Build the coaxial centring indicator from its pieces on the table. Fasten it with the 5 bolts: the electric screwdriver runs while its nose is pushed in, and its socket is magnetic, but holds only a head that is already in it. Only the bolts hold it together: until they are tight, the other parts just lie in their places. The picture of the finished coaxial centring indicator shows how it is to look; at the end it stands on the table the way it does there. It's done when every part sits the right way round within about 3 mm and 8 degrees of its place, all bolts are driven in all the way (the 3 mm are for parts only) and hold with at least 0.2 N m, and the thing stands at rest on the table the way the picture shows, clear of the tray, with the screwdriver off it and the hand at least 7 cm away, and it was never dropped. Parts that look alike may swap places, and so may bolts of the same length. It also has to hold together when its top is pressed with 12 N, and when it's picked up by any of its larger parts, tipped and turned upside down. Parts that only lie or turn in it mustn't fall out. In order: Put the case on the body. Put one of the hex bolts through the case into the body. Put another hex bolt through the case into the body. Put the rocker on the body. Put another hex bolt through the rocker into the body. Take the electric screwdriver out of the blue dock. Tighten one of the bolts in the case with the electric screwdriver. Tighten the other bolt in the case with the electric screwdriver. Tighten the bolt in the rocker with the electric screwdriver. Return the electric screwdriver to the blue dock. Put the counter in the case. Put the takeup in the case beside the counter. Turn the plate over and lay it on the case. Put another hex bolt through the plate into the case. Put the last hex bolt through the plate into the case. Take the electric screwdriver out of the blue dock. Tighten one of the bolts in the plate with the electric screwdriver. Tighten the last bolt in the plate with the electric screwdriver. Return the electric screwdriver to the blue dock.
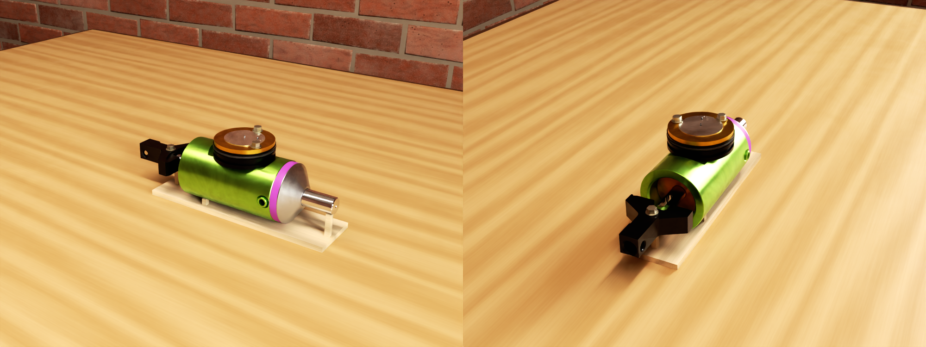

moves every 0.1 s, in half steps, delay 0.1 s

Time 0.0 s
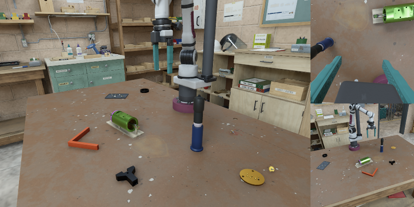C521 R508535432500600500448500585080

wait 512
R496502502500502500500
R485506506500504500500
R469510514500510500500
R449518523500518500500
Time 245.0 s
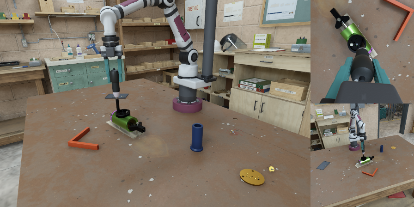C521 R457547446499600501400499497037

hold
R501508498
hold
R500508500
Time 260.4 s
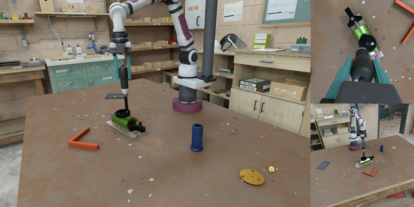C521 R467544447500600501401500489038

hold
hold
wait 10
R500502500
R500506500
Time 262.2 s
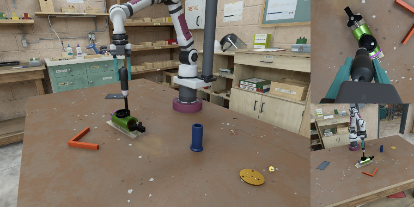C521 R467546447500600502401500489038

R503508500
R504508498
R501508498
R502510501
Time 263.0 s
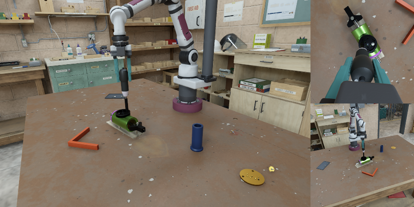C521 R467547448500600502401500489038

R500508500
R500508500
hold
R500508500
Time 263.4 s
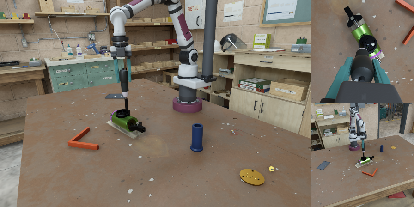C521 R467548448500600502401500489038

hold
R501508498
hold
R500508500
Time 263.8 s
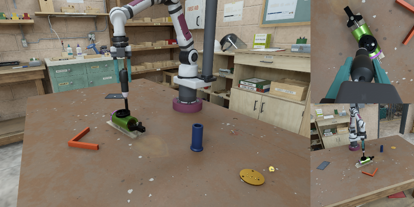C521 R467548447500600502401500489038

R500508500
R500508500
R500510500
hold
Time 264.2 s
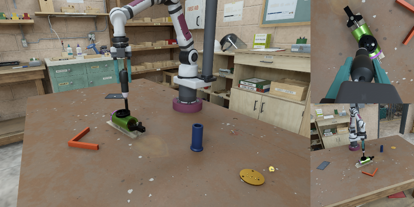C521 R467548447500600502401500489038

hold
hold
hold
R501508498
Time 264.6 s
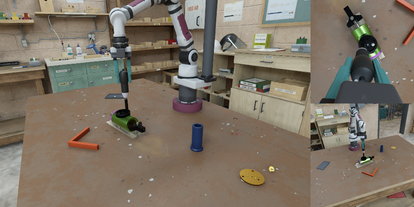C521 R467549447500600502401500489038

R501510498
hold
hold
hold
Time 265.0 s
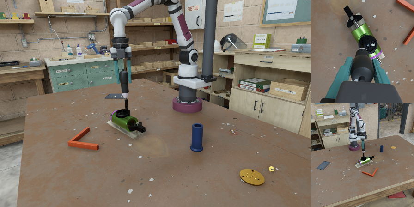C521 R467549447500600502401500489038

R500508500
R500510500498500499500
hold
hold
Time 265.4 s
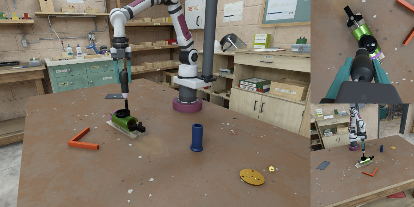C521 R467549447500600502401500488038

hold
hold
hold
hold
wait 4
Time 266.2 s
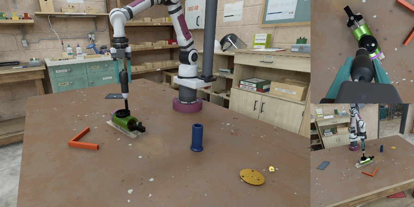C521 R467549447500600502401500488038

hold
hold
hold
hold
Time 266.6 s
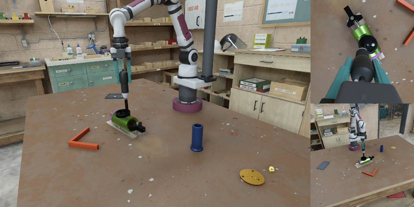C521 R467549447500600502401500488038

hold
hold
hold
hold
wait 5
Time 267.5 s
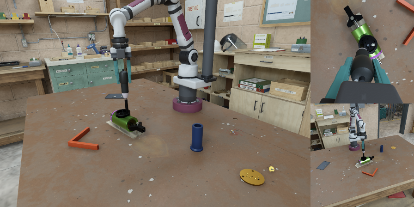C521 R467549447500600502401500488038

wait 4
R503508500
R503502500
R501492498
R501480498
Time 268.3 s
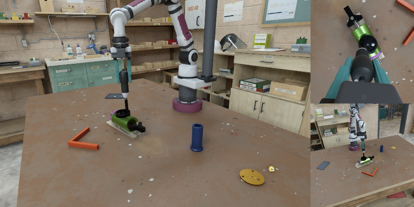C521 R467548447500600502401500488038

R507470488498496499500
R514464473498492499500
R520476452498484499500
R526492434500478500500
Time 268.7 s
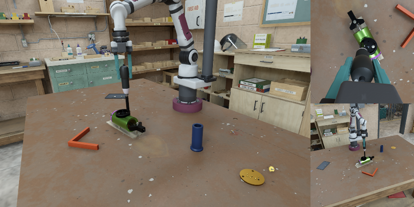C521 R469542443500600501401500484037

R531510428499476502500
R531522431497476500500
R526524447497482500500
R517518465498488499500
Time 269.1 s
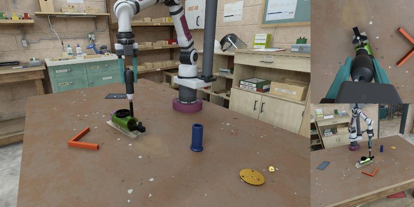C521 R476546428499600501406500466037

R508510483
R504504495
hold
R500498500
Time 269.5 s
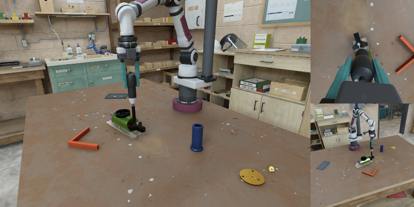C521 R477548426500600501407500464037

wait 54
R503498500500500503500
R508496503
R515496507501500506500
R522498507501500508500
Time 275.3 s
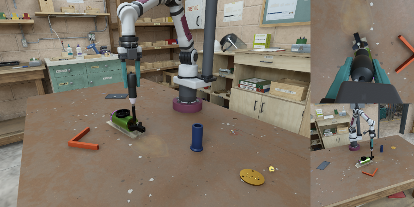C521 R478547426498600501407499463037

R525500507500500510500
R524504508498500509500
R518508506501498506500
R509510502500500503500
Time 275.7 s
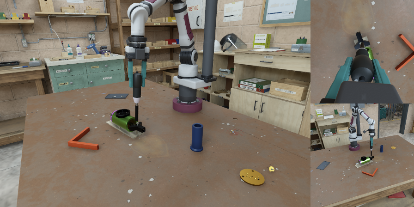C521 R483548428491600500407491463037

R503508500
R502504501500500500500
hold
R500500500
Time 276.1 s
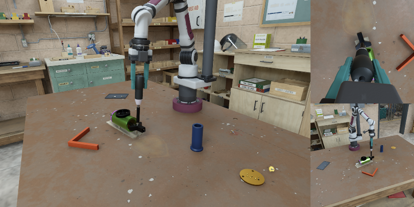C521 R484550428490599500407491463037

hold
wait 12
R497498500
hold
R499496502
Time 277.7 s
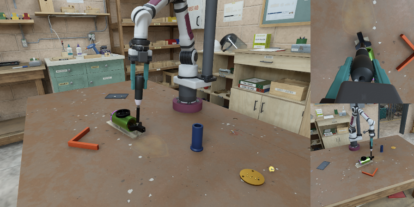C521 R484550428490599501407491463037

hold
R500498500
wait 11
R500500500
R500502500
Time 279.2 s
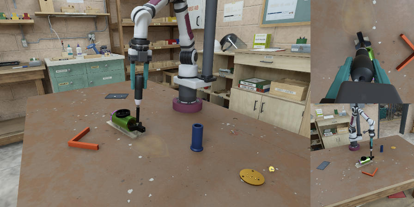C521 R484550428490599501407491463037

R500504500
R500504500
R500504500
R500506500
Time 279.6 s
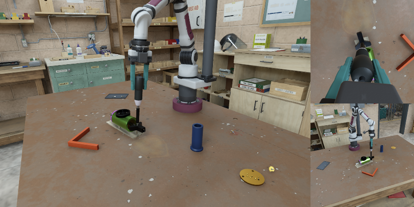C521 R484551428490599501407491463037

R500506500500500500500
R500506500
hold
hold
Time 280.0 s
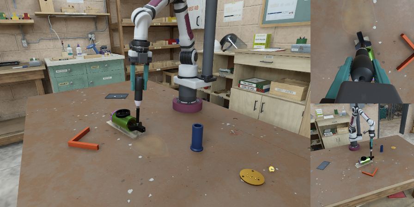C521 R484551428490599501407491463037

hold
hold
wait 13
R498498499
R494496501500500497500
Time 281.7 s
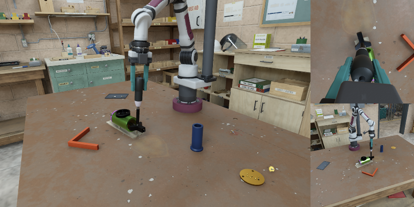C521 R484552428490599501407491463037

R487496500500500490500
R483496499500500487500
R483498499500500490500
R487498500499500494500
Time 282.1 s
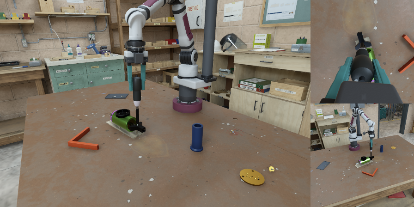C521 R481551428496600501407497463037

hold
hold
hold
hold
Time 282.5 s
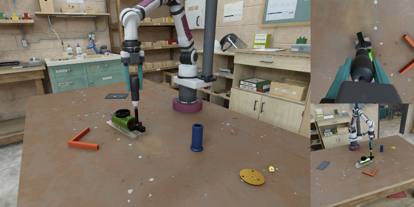C521 R480552428499600501407500463037

hold
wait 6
R498504499
R498508499
R500512500
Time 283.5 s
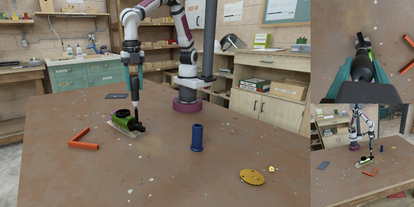C521 R480552428499600501407500463037

R500512500
hold
R499508502
R499510502
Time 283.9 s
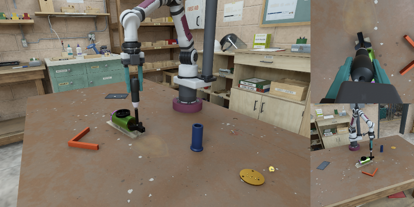C521 R480553428499600501407500463037

hold
R498510499
hold
hold
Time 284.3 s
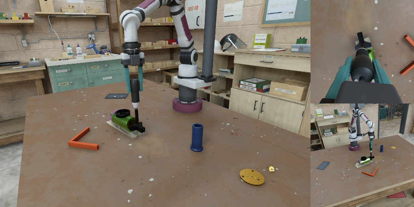C521 R480553428500600501407500463037

R499510502
hold
R500510500
R498510499
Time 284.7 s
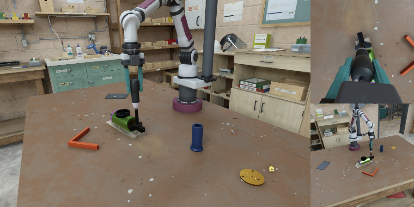C521 R480553428500600501407500463037

hold
R499510502
R499510502
hold
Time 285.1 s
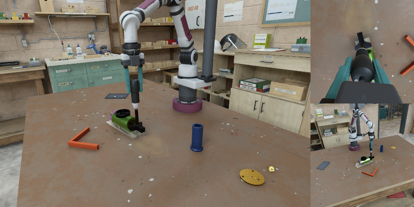C521 R480554428500600501407500463037

R498510499
R500512500
hold
hold
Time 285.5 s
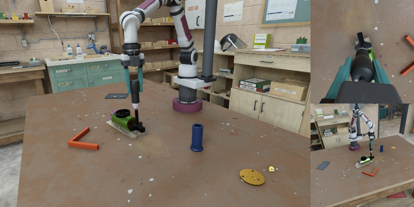C521 R480554428500600502407500463037

hold
hold
R497510500
hold
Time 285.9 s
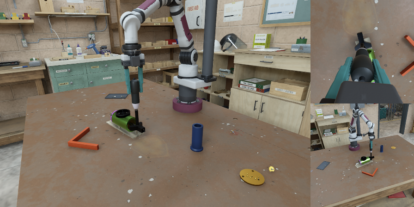C521 R480554428499600501407500463037

R500512500
hold
hold
hold
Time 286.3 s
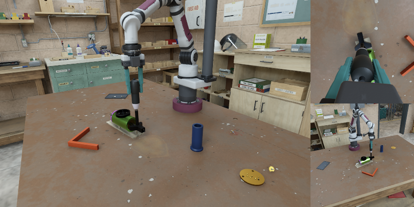C521 R480554428499600501407500463037

hold
hold
hold
R497512500
hold
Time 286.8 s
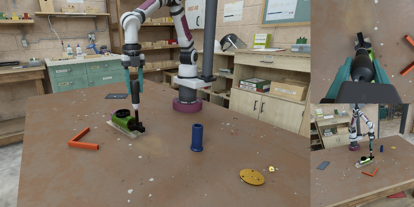C521 R480554428499600501407500463038

hold
R500512500
hold
hold
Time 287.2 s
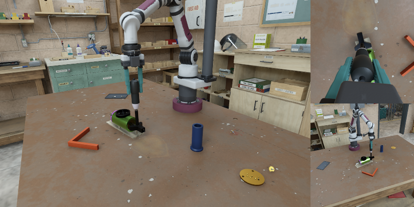C521 R480554428500600501407500463038

R499510502
hold
hold
R500512500
hold
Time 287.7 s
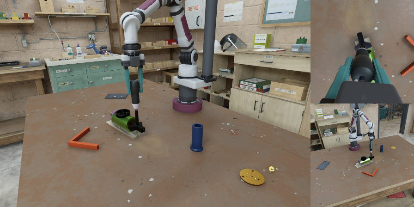C521 R480554428499600501407500463038

hold
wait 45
R499508502
R499502502
R500490500
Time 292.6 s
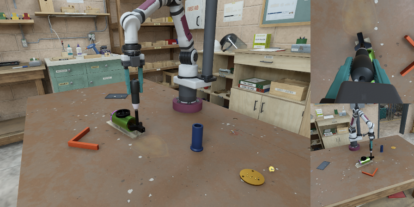C521 R480554428499600501407500463038

R501478498
R511470493499496502500
R525464484499492502500
R548468474500486500500
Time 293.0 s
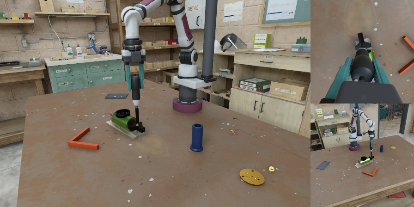C521 R481549427498600501408499462038

R569476467501480498500
R586482461500478497500
R594484457498474499500
R599484455498472499500
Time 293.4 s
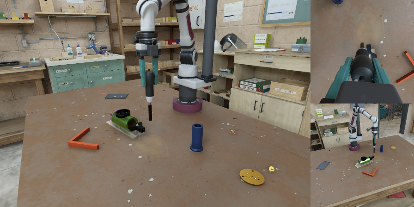C521 R497545420498600501414499448038

R603484453500472497500
R604484452500474497500
R602486450500474497500
R594490454500476497500
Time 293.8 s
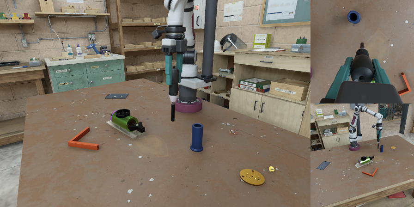C521 R519541410498600501427499432038

R583490458500478497500
R563494468500484497500
R539496480498490499500
R520498490498494499500
